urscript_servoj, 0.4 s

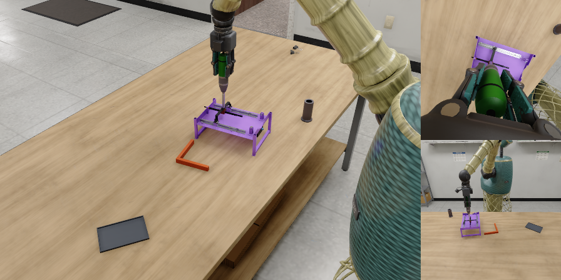R joints 141 2 -51 105 37 -52 41, 582 -634 286, 1 -2 -100, -95 32 -1, 35. Torso joints 608. Base. Camera 414 646 946, 14 -78 -61, -99 -15 -3
servoj([2.4539, 0.0275, -0.8846, 1.8367, 0.6371, -0.9016, 0.7074])
rq_move(176)
set_torso([0.608])
set_base([0.000, 0.000, 0.0000])

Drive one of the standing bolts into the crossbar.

servoj([2.4528, 0.0347, -0.8815, 1.8341, 0.6343, -0.9022, 0.7085])
rq_move(197)
set_base([0.000, 0.000, -0.0009])
